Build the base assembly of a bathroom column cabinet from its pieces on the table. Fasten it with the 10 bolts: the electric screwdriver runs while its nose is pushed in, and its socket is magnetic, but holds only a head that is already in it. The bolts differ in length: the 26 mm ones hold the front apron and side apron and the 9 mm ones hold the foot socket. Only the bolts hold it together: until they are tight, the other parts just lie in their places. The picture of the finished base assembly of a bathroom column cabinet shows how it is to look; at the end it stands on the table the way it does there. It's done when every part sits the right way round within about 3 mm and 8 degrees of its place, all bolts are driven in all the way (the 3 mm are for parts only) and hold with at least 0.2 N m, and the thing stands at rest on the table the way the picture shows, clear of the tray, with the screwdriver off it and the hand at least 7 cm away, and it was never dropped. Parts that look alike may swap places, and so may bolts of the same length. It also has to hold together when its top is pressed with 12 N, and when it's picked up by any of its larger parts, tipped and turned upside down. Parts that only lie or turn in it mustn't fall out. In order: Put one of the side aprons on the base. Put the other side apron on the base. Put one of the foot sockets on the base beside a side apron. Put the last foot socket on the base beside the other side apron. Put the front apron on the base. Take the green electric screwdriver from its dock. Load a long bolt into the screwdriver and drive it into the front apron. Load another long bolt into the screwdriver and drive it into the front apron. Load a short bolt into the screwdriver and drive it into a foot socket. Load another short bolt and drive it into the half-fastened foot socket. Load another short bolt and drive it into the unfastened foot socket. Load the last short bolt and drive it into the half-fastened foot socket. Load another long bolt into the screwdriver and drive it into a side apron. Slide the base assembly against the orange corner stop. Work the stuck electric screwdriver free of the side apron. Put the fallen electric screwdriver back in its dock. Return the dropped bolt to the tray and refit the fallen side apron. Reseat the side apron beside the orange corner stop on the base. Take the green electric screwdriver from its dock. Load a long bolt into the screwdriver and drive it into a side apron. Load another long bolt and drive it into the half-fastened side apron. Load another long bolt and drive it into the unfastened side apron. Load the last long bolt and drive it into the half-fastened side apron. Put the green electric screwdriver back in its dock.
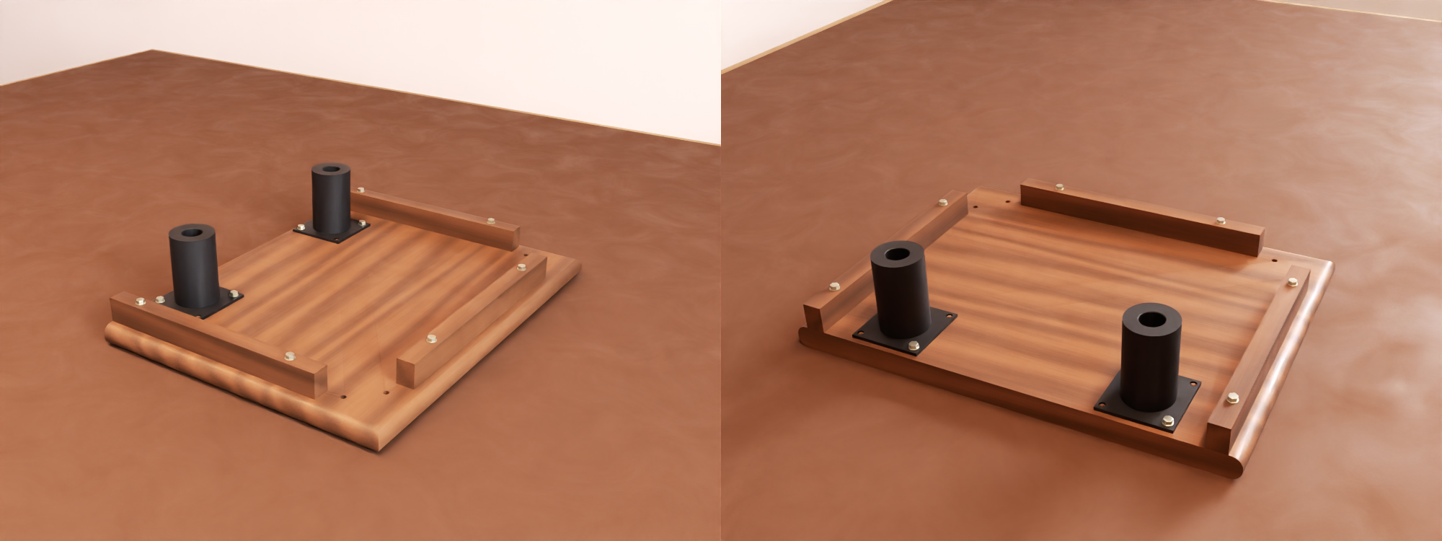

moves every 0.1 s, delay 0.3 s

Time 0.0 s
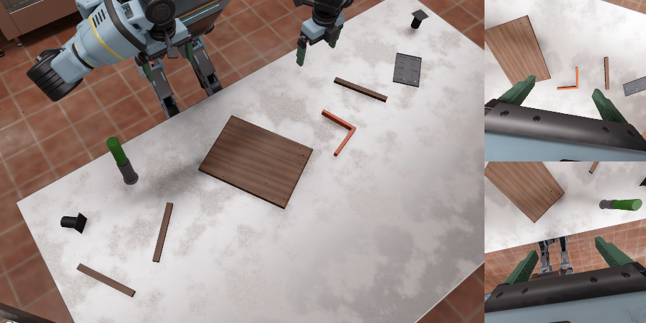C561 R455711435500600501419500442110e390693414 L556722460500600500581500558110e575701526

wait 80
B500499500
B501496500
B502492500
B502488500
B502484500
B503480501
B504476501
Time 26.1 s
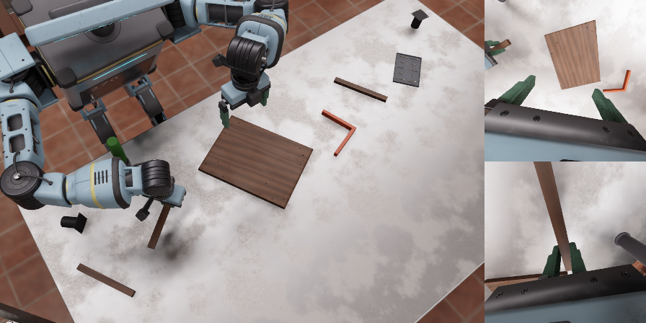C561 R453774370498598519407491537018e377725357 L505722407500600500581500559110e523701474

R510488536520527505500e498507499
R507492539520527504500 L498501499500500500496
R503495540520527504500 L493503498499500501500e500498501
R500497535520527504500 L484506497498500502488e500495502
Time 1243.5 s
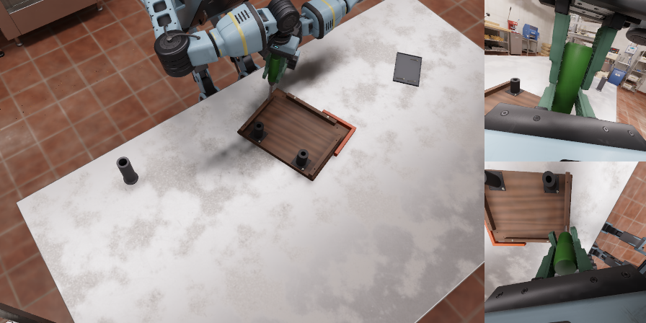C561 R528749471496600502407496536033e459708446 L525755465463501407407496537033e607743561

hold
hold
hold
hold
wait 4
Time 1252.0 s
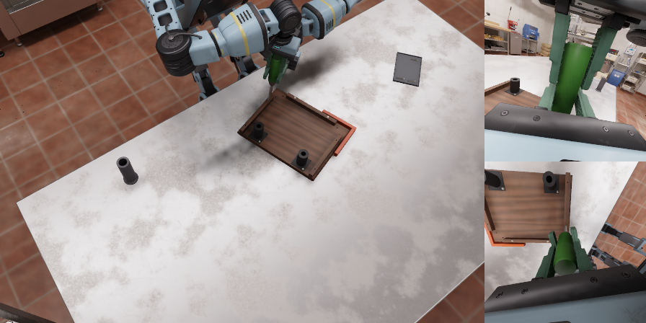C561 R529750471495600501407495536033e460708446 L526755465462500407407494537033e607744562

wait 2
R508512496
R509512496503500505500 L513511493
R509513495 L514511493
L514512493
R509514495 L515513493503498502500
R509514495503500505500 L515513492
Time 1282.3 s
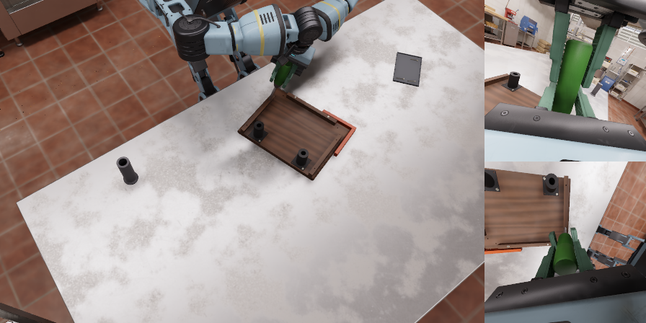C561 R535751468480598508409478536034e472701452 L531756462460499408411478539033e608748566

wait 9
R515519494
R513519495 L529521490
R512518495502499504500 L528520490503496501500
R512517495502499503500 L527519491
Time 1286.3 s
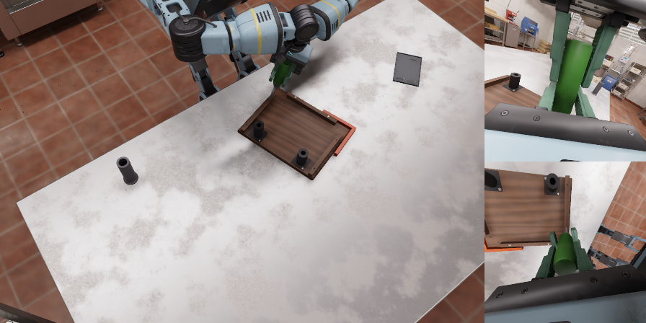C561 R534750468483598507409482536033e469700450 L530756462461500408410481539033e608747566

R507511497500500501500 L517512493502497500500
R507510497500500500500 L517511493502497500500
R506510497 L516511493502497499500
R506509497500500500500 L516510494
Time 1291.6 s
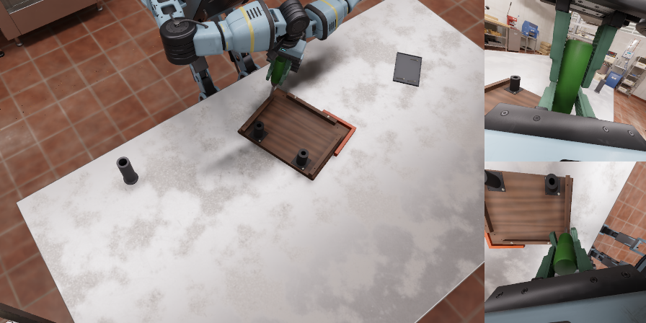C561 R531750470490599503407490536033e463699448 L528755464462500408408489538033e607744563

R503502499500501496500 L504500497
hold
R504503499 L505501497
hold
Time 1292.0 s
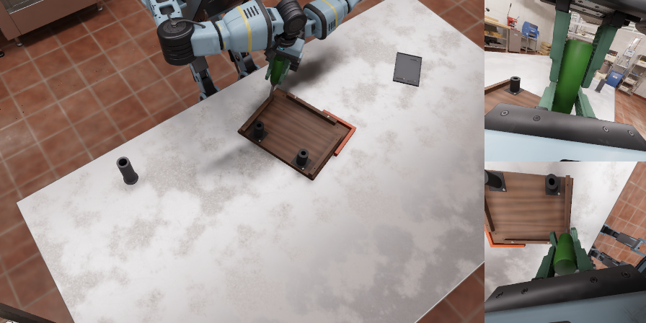C561 R530749470492600502407492535033e461698448 L527755464462501407408491537033e607743563

hold
hold
hold
hold
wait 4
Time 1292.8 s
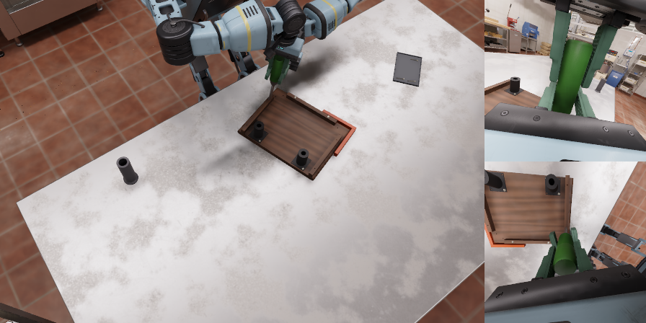C561 R530749470492600502407492536033e461698448 L527755464462501407408492538033e607743562

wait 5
R504503499 L505501497
R503502499500501496500 L503500498
R502502500 L502500498501499500500
R502501500500501496500 L502499499501499500500
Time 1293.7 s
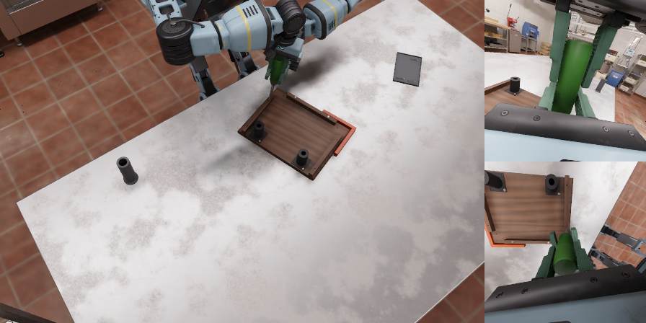C561 R530749470492600502407492536033e461698448 L527755464462501407408492537033e607743562

R502501500500501495500 L502499499
R502501501 L501499500501499500500
R502500501499501495500 L501498500
R501500501 L500498500501499500500
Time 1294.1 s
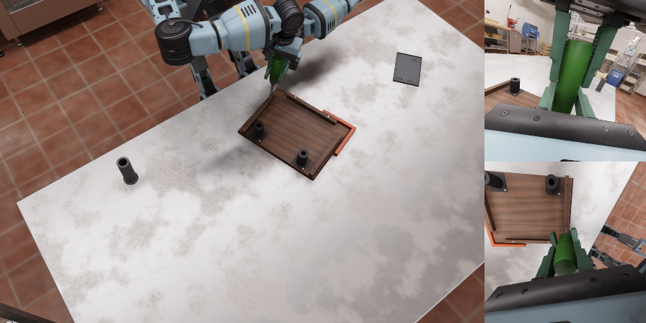C561 R529749470494600501407494536033e459698447 L526755464462501407408493537033e607743562

R502500501500501495500
hold
L504501498
hold
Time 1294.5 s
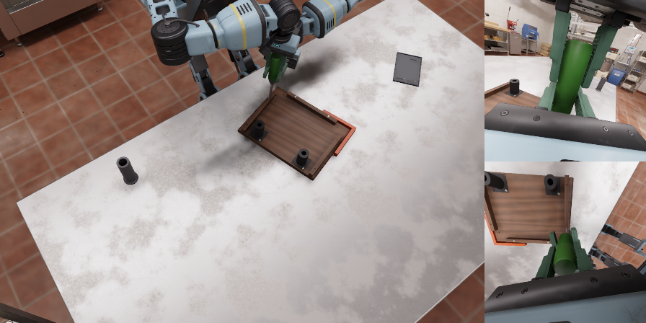C561 R528748471497600500407497536033e457698447 L525754465462501407407497538033e607742561

hold
hold
hold
hold
hold
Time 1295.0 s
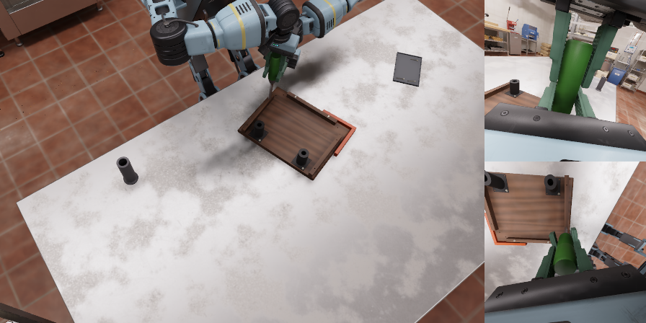C561 R528748471497600500407497536033e457698447 L525754465462501407407496538033e607741561

hold
hold
L503501498501498503500
hold
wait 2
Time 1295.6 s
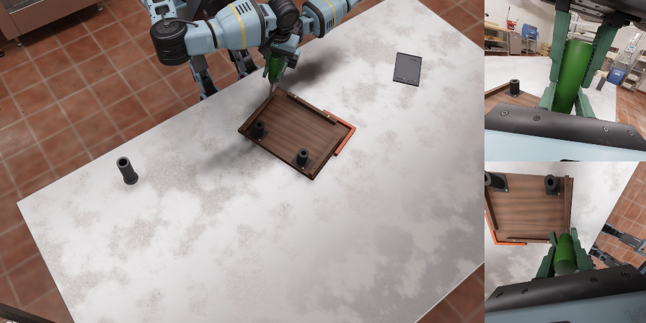C561 R528748471497600500407497535033e457698447 L525754465463501407407496537033e607741561

hold
hold
hold
hold
hold
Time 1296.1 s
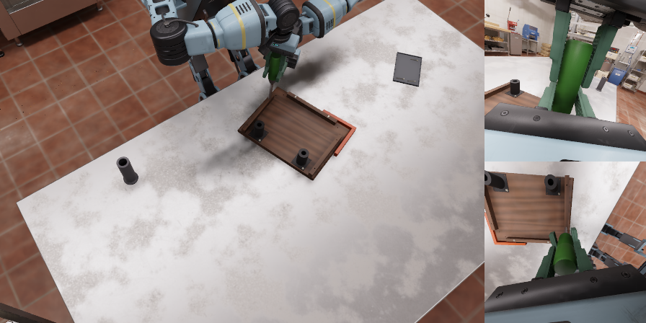C561 R528748471497600500406497535033e457698447 L525754465463501407407497537033e607741561

hold
hold
hold
hold
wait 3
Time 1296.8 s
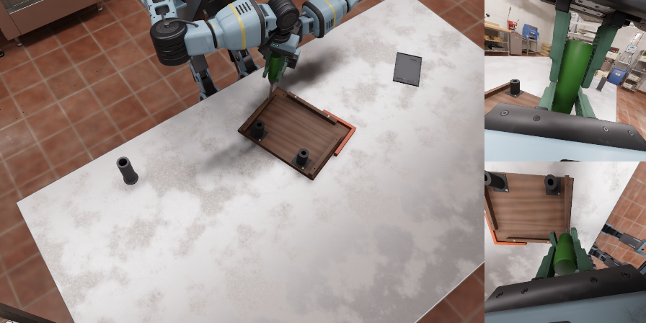C561 R528748471497600500407497535033e457698447 L525754465463501407407497537033e607741561

hold
hold
hold
L503501498
hold
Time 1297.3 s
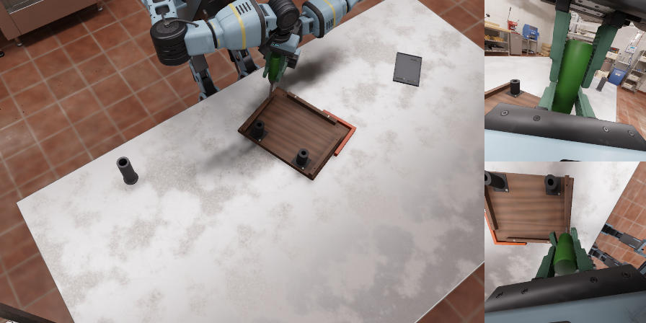C561 R528748471497600500407497535033e457698447 L525754465463501407407496537033e607742561

hold
hold
hold
hold
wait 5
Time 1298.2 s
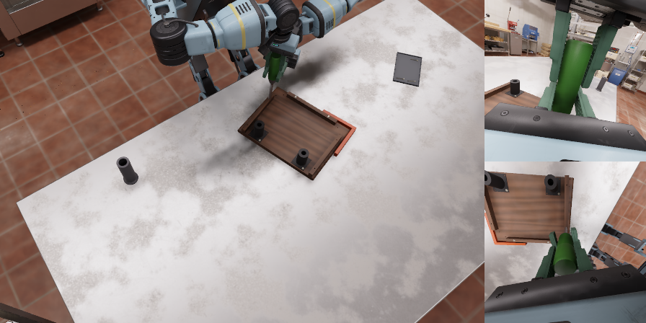C561 R528748471497600500407497535033e457698447 L525754465463501407407496537033e607741561

hold
hold
hold
hold
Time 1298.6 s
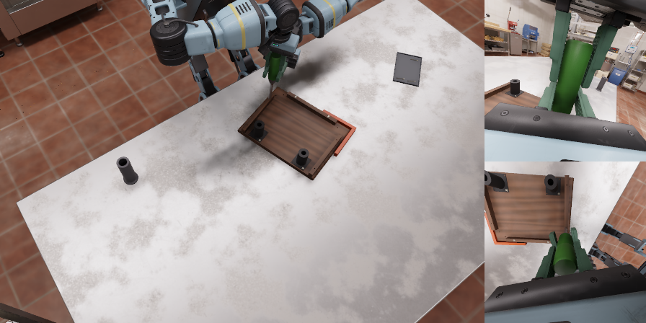C561 R528748471497600500407497536033e457698447 L525754465463501407407496537033e607741561

hold
hold
hold
hold
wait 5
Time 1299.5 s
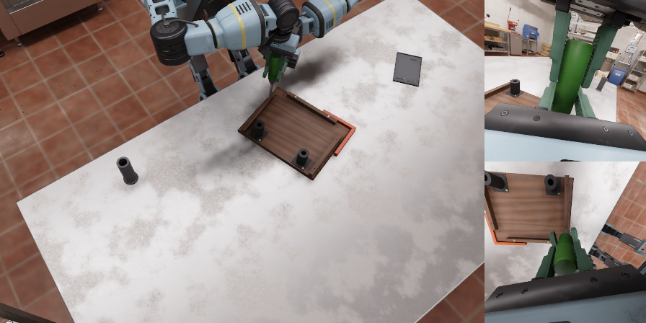C561 R528748471497600500407497535033e457698447 L525754465463501407407496537033e607741561

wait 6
L502501498501499502500
R504503499500501496500
L501500498501499501500
R504502499500501496500 L501500498
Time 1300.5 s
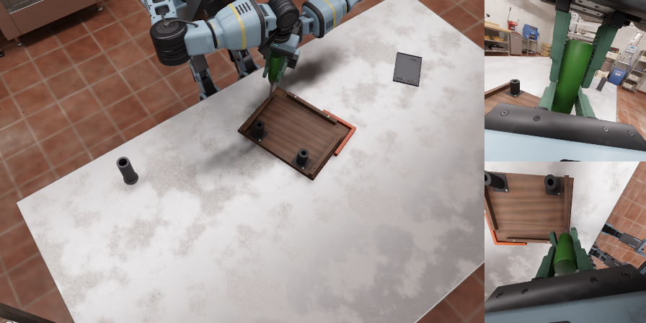C561 R528748471497600500407497536033e457698447 L525754465463501407407496537033e607742561

R504503499
R503503500499501496500 L501500499501499501500
R503503500499501495500
R503503499 L501500498501499501500
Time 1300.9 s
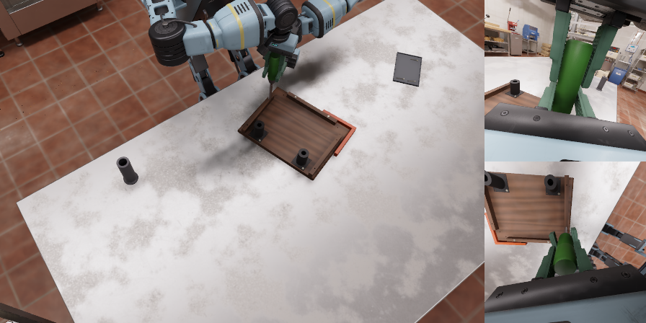C561 R528748471498600500407498536033e456698446 L525754465463501407407498537033e607741561

hold
hold
L502499498
hold
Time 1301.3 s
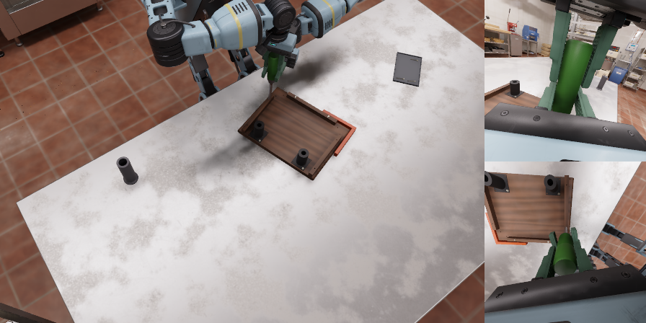C561 R527748471500600499407500536033e455698446 L524754465463501407407499537033e607741560

hold
hold
hold
hold
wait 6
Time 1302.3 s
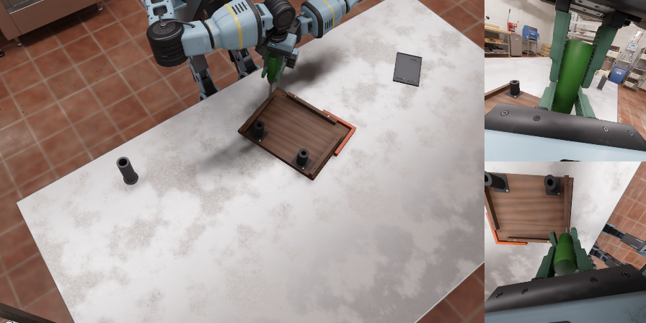C561 R527748471499600499407500536033e455698446 L524754465463501407407499537033e607741560

hold
hold
hold
hold
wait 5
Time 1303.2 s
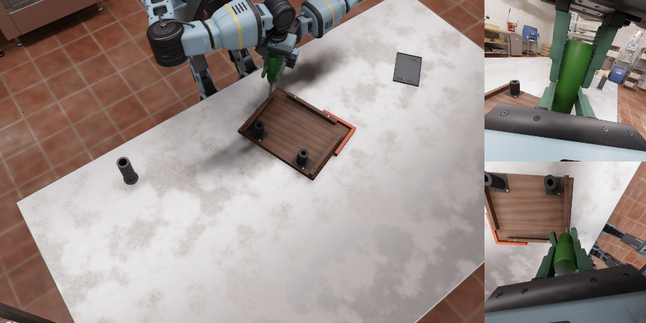C561 R527748471499600499407500536033e455698446 L524754465463501407407499537033e607741560

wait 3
R504502499500501496500 L501499499500499501500
R503502500500501495500
L500499499
R503501499499501495500 L501499499500499501500
R503501500 L500499500
R503501499499501495500 L500499500500499500500
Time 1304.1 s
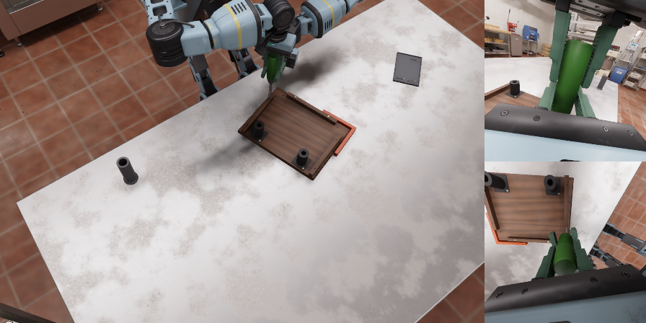C561 R527748471500600499407501536033e454698446 L524754465463502407407500537033e607741560

R502501500 L500499500
R503501499499501495500 L500498499
hold
R504500499 L501498499
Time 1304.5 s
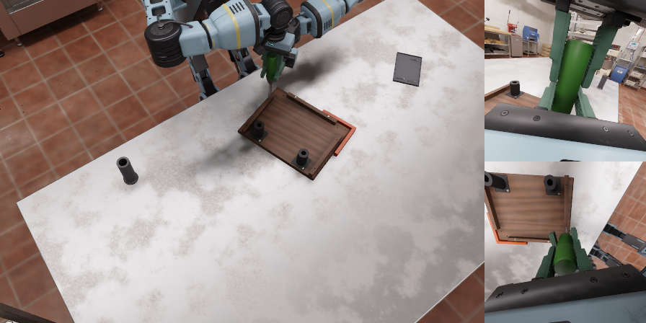C561 R526748472502600499407502535033e453698446 L523754465463502407407501537033e607741559

hold
hold
hold
hold
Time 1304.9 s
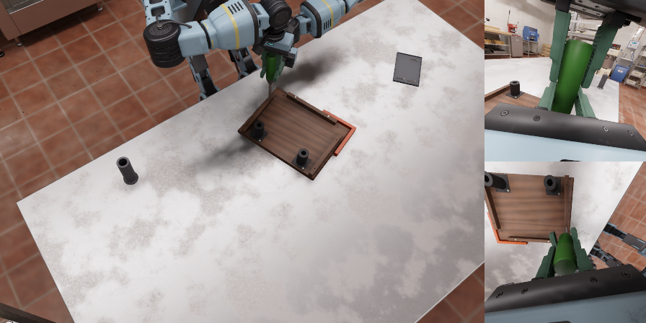C561 R526748472502600498407502535033e453698446 L523754465463501407407502537033e606741559

hold
hold
hold
hold
hold
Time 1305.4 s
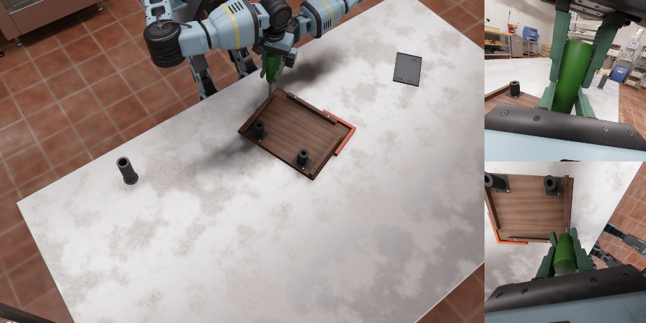C561 R526748472502600498407502536033e453698446 L523754465463501407407502537033e606741559

hold
hold
hold
hold
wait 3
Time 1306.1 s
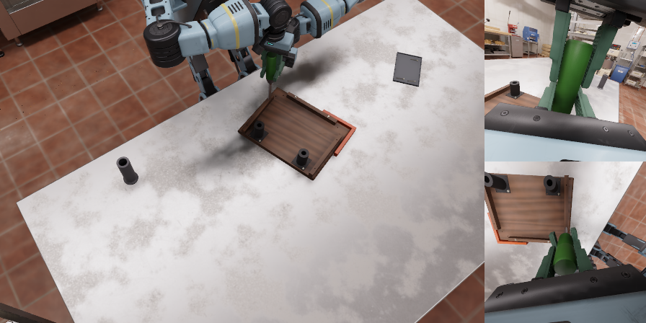C561 R526748472502600498407502536033e453698446 L523754465463501407407502537033e606741559

hold
hold
hold
hold
hold
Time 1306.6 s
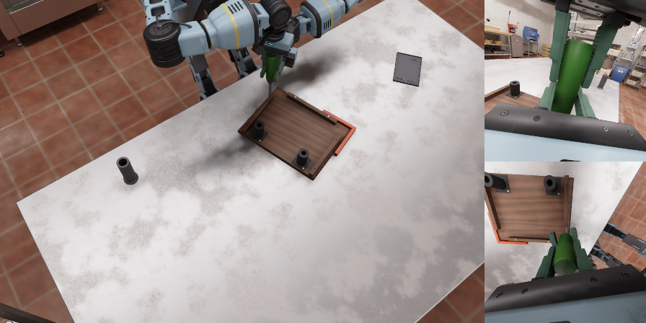C561 R526748472502600498407502536033e453698446 L523754465463502407407502537033e606741559

hold
hold
hold
R503501500500501495500 L500499499500500501500
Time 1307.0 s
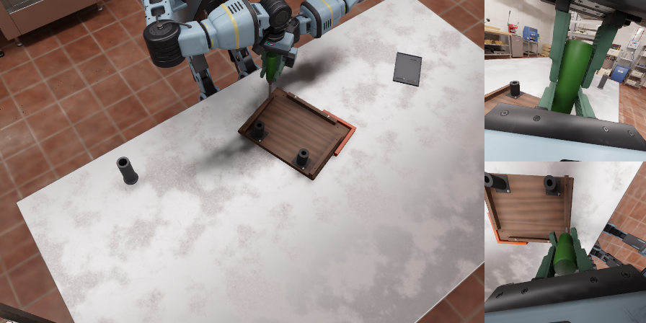C561 R526748472502600498407502536033e453698446 L523754465463502407407502537033e606741559

R503501500499501495500
R503501500 L499498499500499500500
R503501500499501494500 L499498499500499500500
R502501500 L499499500
hold
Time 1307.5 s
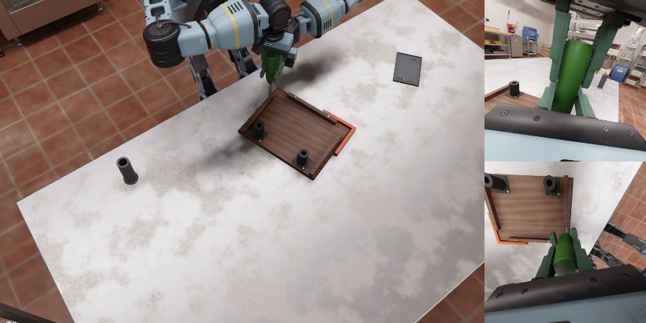C561 R526748472502600498407503536033e452698446 L523754465463502407407502537033e606741559

R503501500 L500498500500499500500
R503501500499501494500
L500498500
hold
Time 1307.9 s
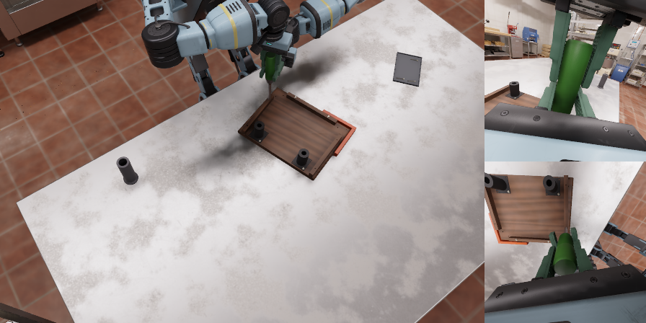C561 R525748472503600498407504536033e451698445 L523754466463502407407503537033e606741559

hold
hold
hold
hold
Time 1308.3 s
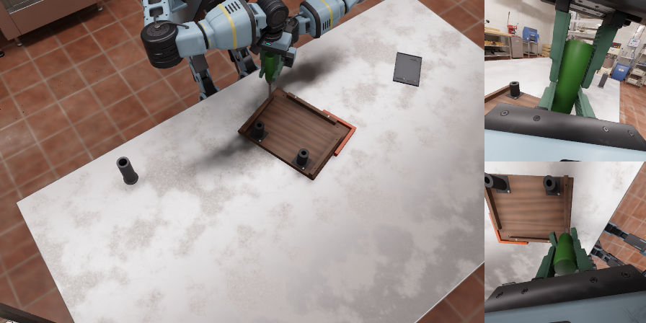C561 R525748472504600498407504536033e451698445 L522754466463502407407504537033e606741559

hold
hold
hold
hold
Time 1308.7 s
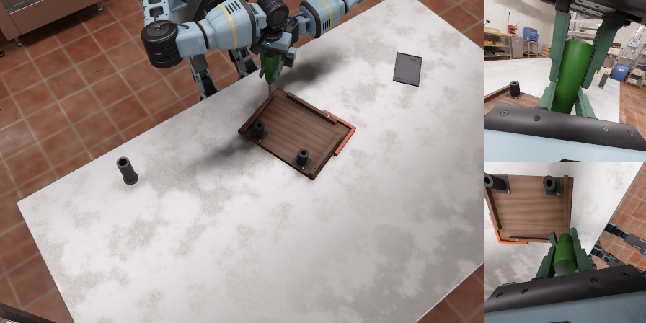C561 R525748472504600498407504536033e451698445 L522754466463502407407504537033e606741559

hold
hold
hold
hold
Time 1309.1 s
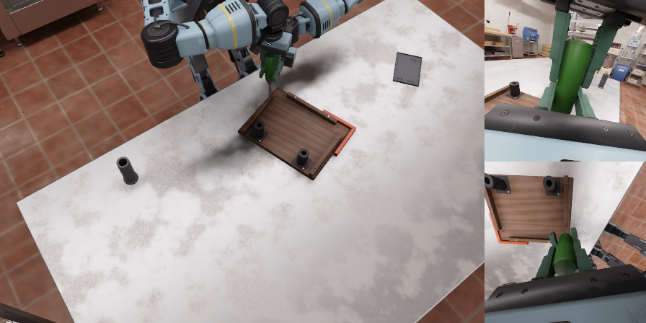C561 R525748472504600498407504536033e451698445 L522754466463502407407504537033e606740558

hold
hold
hold
hold
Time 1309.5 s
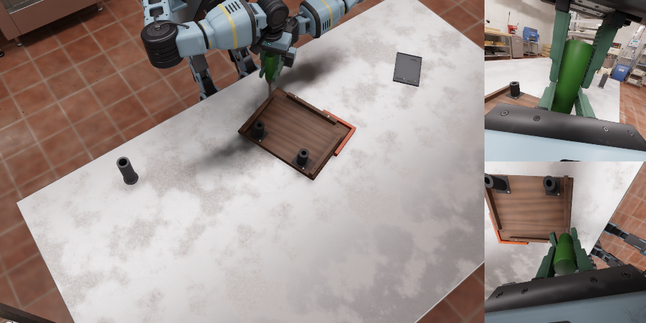C561 R525748472504600498407504536033e451698445 L522754466463502407407504537033e606741559

hold
hold
hold
hold
